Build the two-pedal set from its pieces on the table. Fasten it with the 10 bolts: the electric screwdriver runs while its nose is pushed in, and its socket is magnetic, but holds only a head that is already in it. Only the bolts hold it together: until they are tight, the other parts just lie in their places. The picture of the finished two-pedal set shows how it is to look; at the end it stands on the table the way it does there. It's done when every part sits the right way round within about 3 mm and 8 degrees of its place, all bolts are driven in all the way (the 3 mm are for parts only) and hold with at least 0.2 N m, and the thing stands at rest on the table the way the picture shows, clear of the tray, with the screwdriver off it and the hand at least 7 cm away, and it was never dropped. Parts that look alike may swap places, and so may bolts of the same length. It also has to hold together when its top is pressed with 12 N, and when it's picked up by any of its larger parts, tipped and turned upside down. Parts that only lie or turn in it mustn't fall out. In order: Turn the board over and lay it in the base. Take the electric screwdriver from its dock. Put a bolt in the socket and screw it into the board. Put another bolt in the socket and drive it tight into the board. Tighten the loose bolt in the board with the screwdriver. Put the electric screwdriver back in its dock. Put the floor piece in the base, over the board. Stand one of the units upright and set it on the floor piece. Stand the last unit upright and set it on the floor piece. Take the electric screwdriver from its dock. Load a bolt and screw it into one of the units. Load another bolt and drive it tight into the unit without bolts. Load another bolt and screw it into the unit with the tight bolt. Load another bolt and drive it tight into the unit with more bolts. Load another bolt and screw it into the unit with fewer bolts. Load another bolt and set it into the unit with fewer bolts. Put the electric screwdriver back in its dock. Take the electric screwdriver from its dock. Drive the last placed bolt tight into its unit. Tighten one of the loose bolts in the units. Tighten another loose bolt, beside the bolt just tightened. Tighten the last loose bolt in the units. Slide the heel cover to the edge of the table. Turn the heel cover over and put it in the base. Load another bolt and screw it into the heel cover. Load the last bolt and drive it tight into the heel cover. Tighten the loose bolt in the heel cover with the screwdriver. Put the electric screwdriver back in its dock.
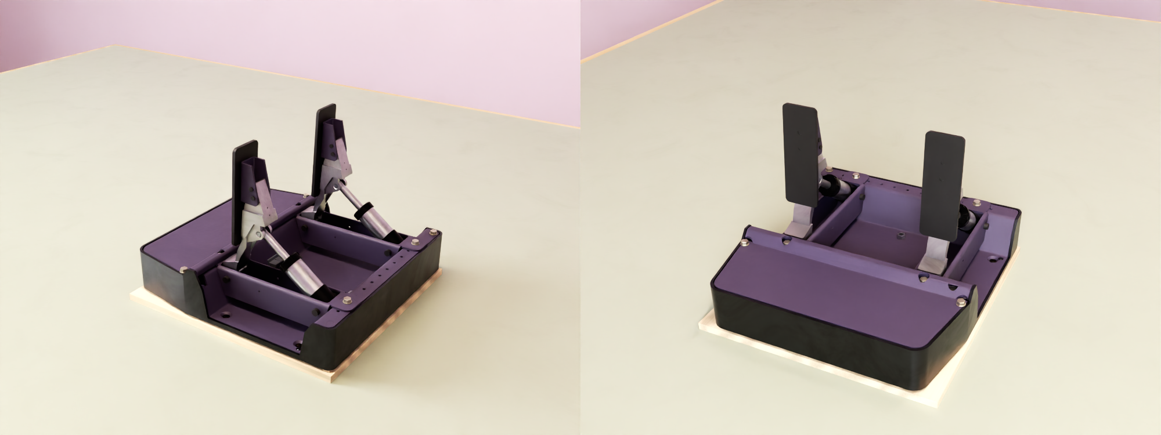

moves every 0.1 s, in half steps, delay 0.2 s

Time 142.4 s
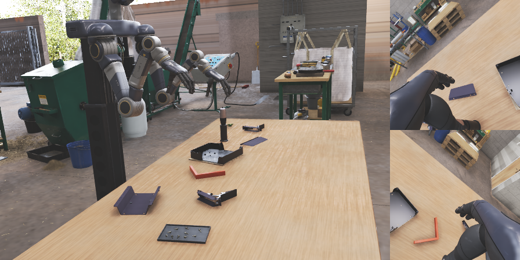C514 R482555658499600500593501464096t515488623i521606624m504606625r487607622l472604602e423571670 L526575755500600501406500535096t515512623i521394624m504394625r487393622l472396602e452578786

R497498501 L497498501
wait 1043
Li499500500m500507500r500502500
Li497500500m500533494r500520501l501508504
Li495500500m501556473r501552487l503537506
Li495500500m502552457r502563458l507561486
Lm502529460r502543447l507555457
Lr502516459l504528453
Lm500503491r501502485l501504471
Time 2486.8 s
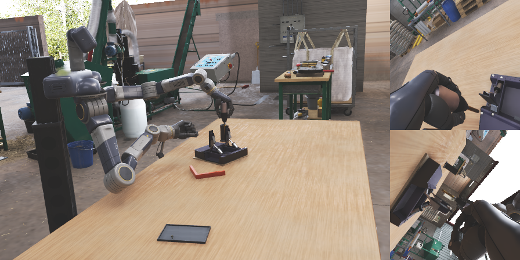C514 R500608670599510497503500600000t518541605i519553607m507544568r490542561l478541554e423622575 L533599723501600501400501494027t514477625i524434626m506435625r490457556l479458551e435564751

hold
hold
hold
hold
hold
Lt502478494
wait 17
Lt501478494
hold
hold
hold
Lt502478494
hold
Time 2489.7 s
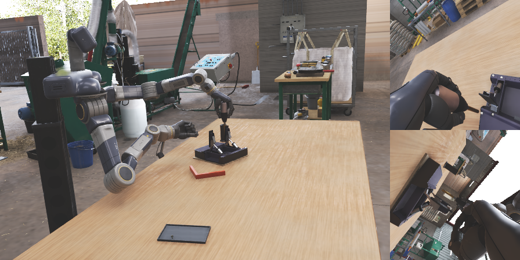C514 R500608670599510497503500600000t518541605i519553607m507544568r490542561l478541554e423622575 L533599723501600501400501494027t514477625i524434626m506435625r490457556l479458551e435564751

hold
hold
hold
hold
Lt503478494
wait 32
Li498511497
hold
hold
Lt502478494
hold
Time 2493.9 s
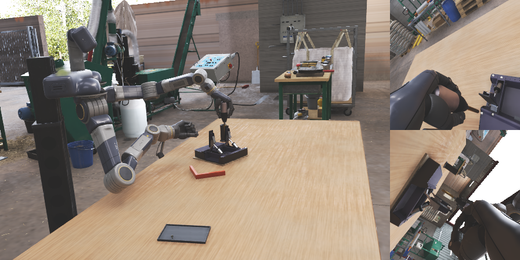C514 R500608670599510497503500600000t518541605i519553607m507544568r490542561l478541554e423622575 L533599723501600501400501494027t514477625i523434626m506435625r490457556l479458551e435564751

hold
hold
Lm500508497
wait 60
Lt501478494
hold
hold
Lt502478494
hold
hold
hold
hold
hold
Lt503478494
hold
hold
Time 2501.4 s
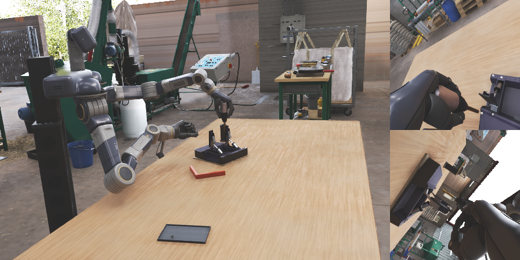C514 R500608670599510497503500600000t518541605i519553607m507544568r490542561l478541554e423622575 L533599723501600501400501494027t513476624i523434626m506435625r490457556l479458551e435564751

hold
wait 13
Li499511496
hold
hold
hold
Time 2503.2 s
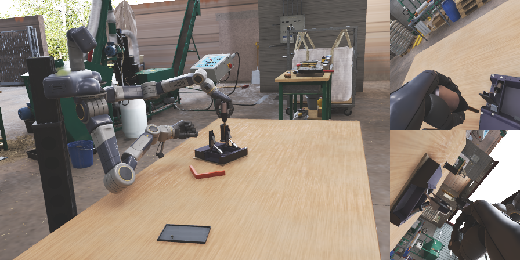C514 R500608670599510497503500600000t518541605i519553607m507544568r490542561l478541554e423622575 L533599723501600501400501494027t514477625i524434625m506435625r490457556l479458551e435564751

Li498511497
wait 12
Lt503478494
hold
hold
hold
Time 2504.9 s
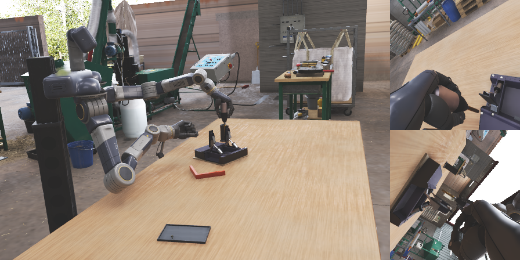C514 R500608670599510497503500600000t518541605i519553607m507544568r490542561l478541554e423622575 L533599723501600501400501494027t514476625i524434625m507435625r490457556l479458551e435564751

hold
hold
hold
hold
hold
hold
hold
hold
hold
hold
hold
hold
hold
hold
hold
hold
hold
hold
hold
hold
hold
hold
hold
hold
hold
hold
hold
hold
hold
hold
hold
hold
Lt502478494
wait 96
R498494499 L498492499
R498484499e502484501 L498480499e501482498
R498472499e500470500 L496468499e500468500
R496468499e497468501 L496464501
R496478499 L496476501
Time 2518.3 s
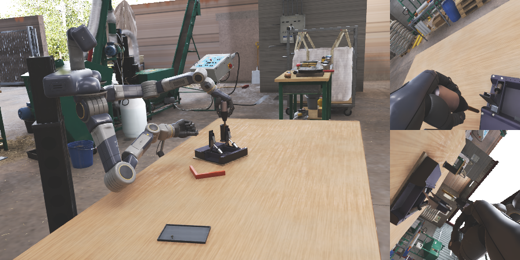C514 R500604670599510497503500600000t518541605i519553607m507544568r490542561l478541554e424618575 L533595723501600501400501494027t514477625i524434625m507435625r490457556l479458551e435560752

hold
hold
hold
hold
hold
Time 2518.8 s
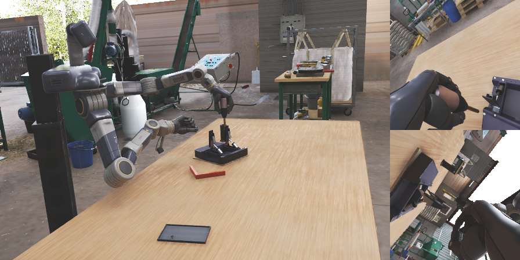C514 R500602670599510497503500600000t518541605i519553607m507544568r490542561l478541554e424616575 L533593723501600501400501494027t514477625i524434625m507435625r490457556l479458551e435558751

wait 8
R499496497t500502499i500498499l501500501
R503488484511502504500t500505498i501495498l501500500 L498484499
R507476467524506510500t501507496i502493496m500500499r500500499 L497468497
R513460443537510517500t501505497i501495497m500500501r500499500l500500501 L494450494
R519448426547512523500t500500499i500500499m500500504r500500502 L490438492e502466494
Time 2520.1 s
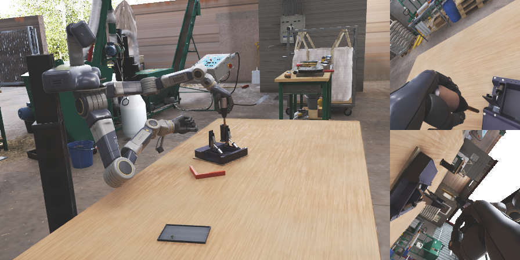C514 R501601668599512497504497600000t518541605i519553607m507544568r490542561l479540555e423616574 L533592723501600501400501493027t514477625i524434625m507435625r490457556l479458551e435558751

R524442417553512525500t499496501i498504501m500500506r500501503e474484470 L482442485
R527442416555514523500t500495501i499505501m500500505r500501503l500500502 L474456476
R526444418555514523500r500500502 L466464469e496484505
R526442418555514525500t500496501i499503500e497480472 L460460463
R524446419553514525500r500499501l500500502 L455462459e494480504
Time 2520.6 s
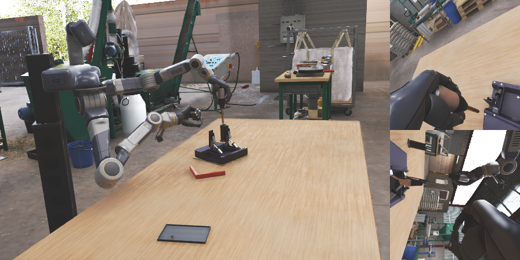C514 R507587647593537497521453586000t517538606i519556608m507544573r490542563l479540556e415612567 L529578718501600501400501494027t514476625i524434625m507435625r490457556l479458551e435550752

R519448420552516522500t500498500i499502500r500499501 L455464459
R512456417550522521500i500501500 L459460460
R502470414546530520500r500499501l500499501 L460466463
R490480412542538519500 L467472472
R480490411538542519500e491526531 L478482484
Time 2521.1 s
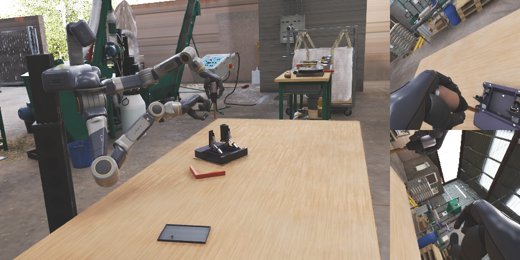C514 R513575625582556505547427549001t517535606i518559608m507544574r490541565l478540559e413612564 L518569707501600501400501493027t514476625i524434625m507435625r490457556l479458551e434546752

R476494409534546518500r500500501 L488490492
R475494407533548520500
R475496407533548520500e520492496
R476494405533548520500
R476496405533548520500
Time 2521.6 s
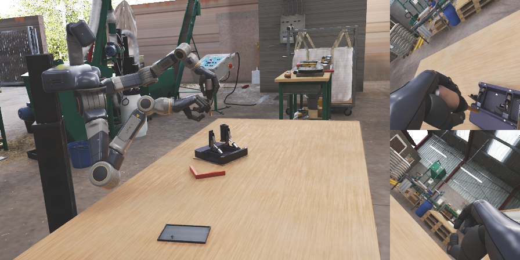C514 R509573602572569497569428503001t517535606i518559608m507544574r490540566l478539559e412616570 L514566704501600501400501493027t514476625i524434625m507435625r490457556l479458551e434545752

R476498405533548520500
R476498405533548520500e533462471
R477496407531548519500
R475504413528550516500
R470514422526552511500
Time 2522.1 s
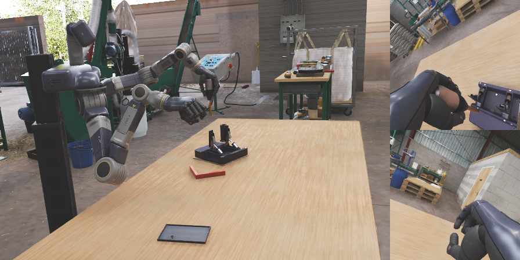C514 R502573573554584494569452446001t517535606i518559608m507544574r490540566l478539559e421608563 L515566704501600501400501493027t514476625i524434625m507435625r490457556l479458551e434544752

R467528429524554504500e499500502
R469538436520558498500
R471548443516560497500
R473550448515560494500
R473550448515560494500e494518517
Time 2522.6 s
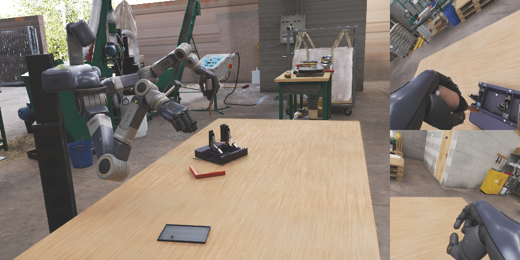C514 R495579554546588491538471412001t517535606i518559608m507544574r490540566l478539559e422608563 L515566704501600501400501493027t514476625i524434625m507435625r490457556l479458551e434544752

R471548450515558494500
R470548452515558494500
R470550453515560494500
R468550451515560494500
R469548449515560494500e519508524
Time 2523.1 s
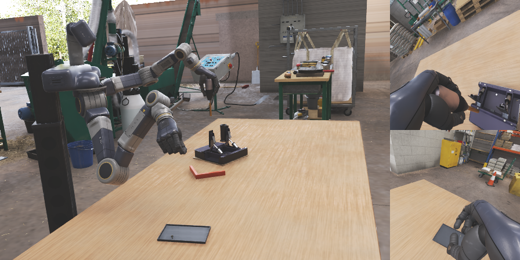C514 R488593539542588479484485402001t517535606i518559608m507544574r490540566l478539559e420613569 L515566704501600501400501493027t514476625i524434625m507435625r490457556l479458551e434544752

R473550450514560496500e537510540
R478554454515558499500e549506549
R485558457514558503500e557494543
R492562461514558507500e561480532
R495568465516558510500e563468520
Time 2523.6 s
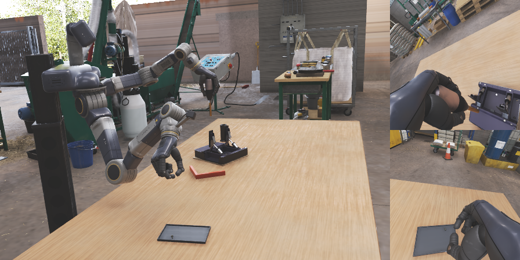C514 R479610523530591471429500430001t517535606i518559608m507544574r490540566l478539559e430614579 L515566704501600501400501493027t514476625i524434625m507435625r490457556l479458551e434545752

R497566465515556512500
R501556473512546508500
R501540479509534505500
R499520489505518504500
hold
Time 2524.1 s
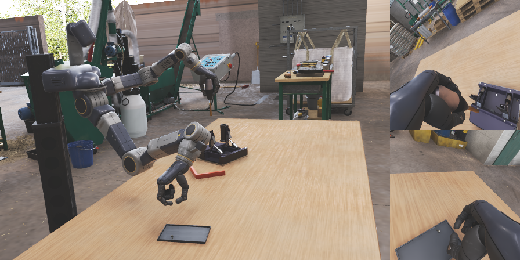C514 R478627514507596474404499472001t517535606i518559608m507544574r490540566l478539559e443604579 L515566704501600501400501493027t514476625i524434625m507435625r490457556l479458551e434545752

R497498503
hold
hold
hold
hold
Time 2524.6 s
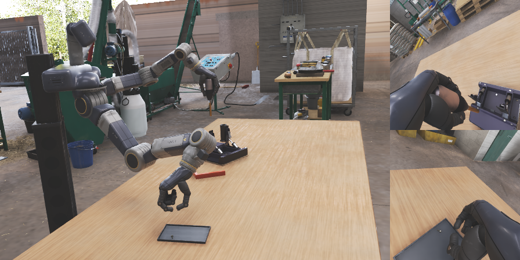C514 R479629513504597475403498477001t517535606i518559608m507544574r490540566l478539559e444603578 L515566704501600501400501493027t514476625i524434625m507435625r490457556l479458551e434545752

hold
B498497500
B493487500
B486476500
B484472500
B487478500
hold
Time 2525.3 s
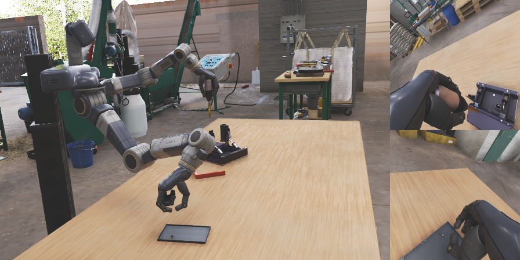C514 R477628507504597475403498476001t517535606i518559608m507544574r490540566l478539559e441603569 L513566698501600501400501493027t514476625i524434625m507435625r490457556l479458551e431544743

hold
hold
L499500510
hold
hold
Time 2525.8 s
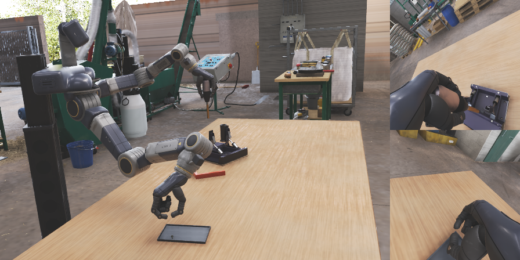C514 R475628502504597475403498476001t517535606i518559608m507544574r490540566l478539559e441603567 L511566693501600501400501493027t514476625i524434625m507435625r490457556l479458551e430545740

hold
hold
hold
hold
hold
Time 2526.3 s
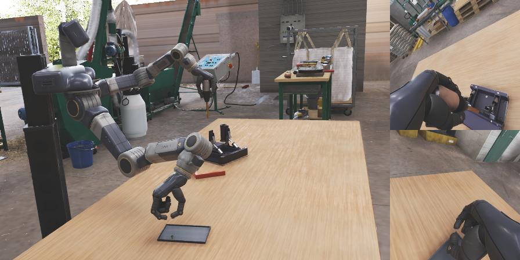C514 R475629501504597475403499477001t517535606i518559608m507544574r490540566l478539559e440603567 L511566692501600501400501494027t514476625i524434625m507435625r490457556l479458551e431545740

hold
hold
hold
hold
hold
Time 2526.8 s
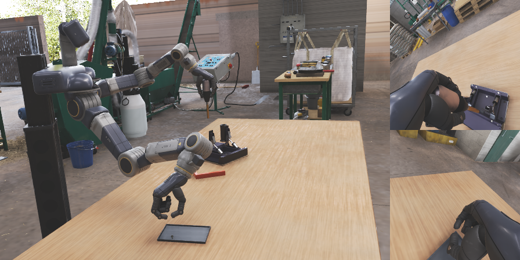C514 R475629501504597475403498476001t517535606i518559608m507544574r490540566l478539559e441603567 L511566692501600501400501493027t514476625i524434625m507435625r490457556l479458551e431545740

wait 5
Lt503478494
hold
hold
Li498511497
hold
hold
hold
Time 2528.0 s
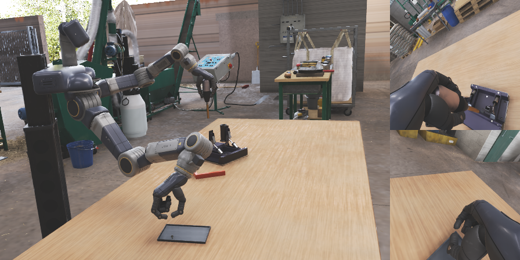C514 R475629501504597475403498476001t517535606i518559608m507544574r490540566l478539559e441603567 L511566692501600501400501493027t514476625i524434625m507435625r490457556l479458551e431545740

hold
hold
Lt502478494
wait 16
Lt501478494
hold
hold
hold
Lt502478494i499510497
hold
